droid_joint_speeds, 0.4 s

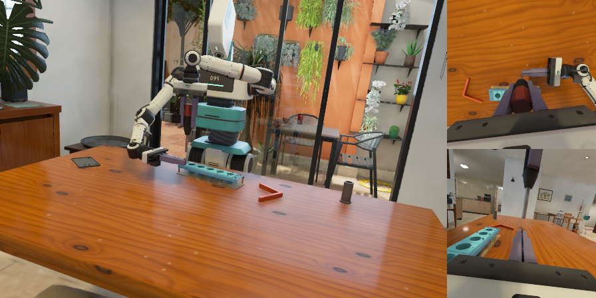R joints 38 21 -56 57 -34 59 -111, 519 38 105, 9 100 0, 100 -9 0, 2. L joints 97 13 -83 72 -85 101 61, 519 49 271, -1 0 -100, 2 -100 -1, 34. Torso joints 370. Base. Camera 1725 634 500, -92 -32 -23, -35 93 10

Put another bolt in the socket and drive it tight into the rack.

[0.01, -0.02, 0.00, 0.00, -0.01, -0.01, 0.00, 0.96, 0.00, 0.00, 0.00, 0.00, 0.00, 0.00, 0.00, 1.00, 0.000, 0.000, 0.000, 0.000]
